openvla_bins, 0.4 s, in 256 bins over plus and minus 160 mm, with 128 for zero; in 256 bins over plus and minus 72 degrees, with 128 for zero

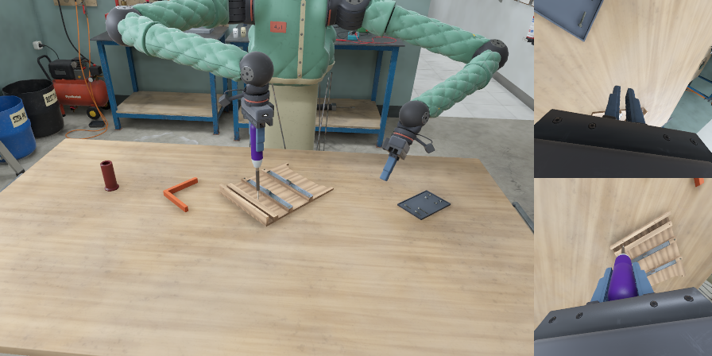R -29 -96 1109, -1 85 53, -41 -48 77, 33. L 368 -5 1240, -41 91 9, -43 -10 -90, 11. Base. Camera 760, 0 -85 -53

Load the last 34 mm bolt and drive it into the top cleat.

122 137 133 127 127 129 0 157 139 125 164 67 107 25 128 128 128
